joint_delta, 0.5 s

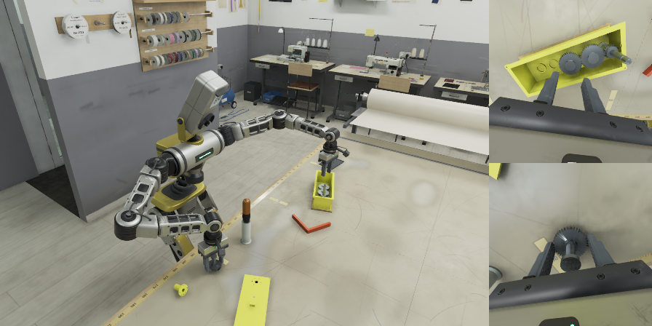R joints 76 63 -92 118 -103 80 -108, 370 -252 25, 0 0 -100, -26 -97 0, 57. L joints 111 56 -120 60 -74 85 -9, 511 473 156, 0 0 -100, -18 -98 0, 40. Torso joints 332. Base. Camera 1002 -935 982, -51 71 -48, 81 59 1

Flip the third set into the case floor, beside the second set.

R531512533517553530498490 L504504505501506507483500 B500500500
